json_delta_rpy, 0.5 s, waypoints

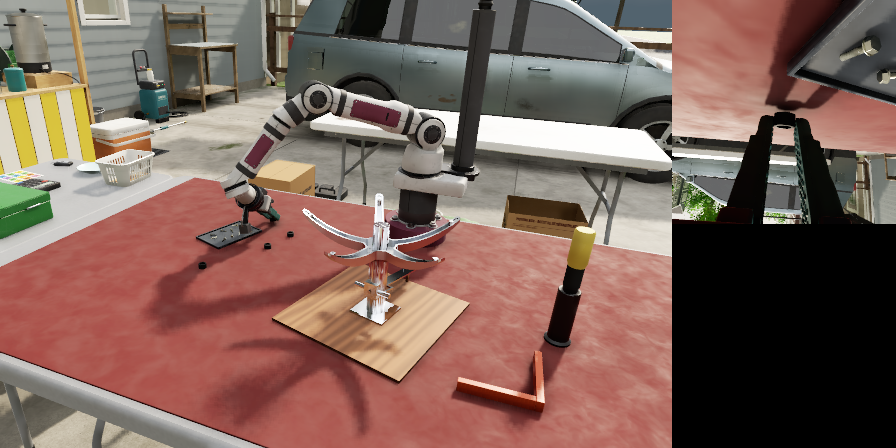R 94 -395 21, -78 -3 -62, 4 -100 0, 18. Camera 1217 218 557, -86 -32 -40, -36 93 3

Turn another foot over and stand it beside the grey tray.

{"arm": {"position": {"x": 0.1, "y": 0.1, "z": -6.2}, "rotation": {"roll": -0.3, "pitch": 1.1, "yaw": 0.1}, "grip": 0.16}}
